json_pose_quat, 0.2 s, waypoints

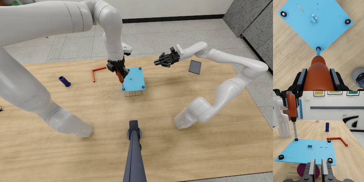R 449 -205 197, -14 97 -17, 99 14 0, 10. L 295 54 295, 2 -2 -100, -67 -74 0, 37. Camera -96 -5 807, 47 -4 -88, -8 -100 0
{"right": {"position": [0.449, -0.205, 0.197], "rotation": [0.486, -0.504, -0.578, -0.420], "gripper": 0.010}, "left": {"position": [0.295, 0.054, 0.295], "rotation": [0.005, 0.933, -0.359, 0.011], "gripper": 0.037}}

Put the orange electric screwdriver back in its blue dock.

{"right": {"rotation": [0.487, -0.503, -0.577, -0.420]}, "left": {"position": [0.295, 0.053, 0.297], "gripper": 0.000}}
